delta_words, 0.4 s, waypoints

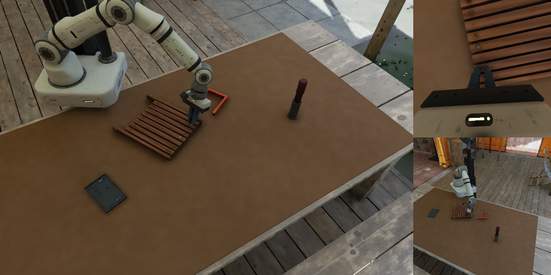R -58 1032 915, -22 94 -26, -77 0 63, 10. Base. Camera 1849, 0 78 62, 100 -1 0

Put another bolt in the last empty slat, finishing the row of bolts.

R left 91 up 6 near 115 tipaway 18 cw 2 tipright 15 B500500500
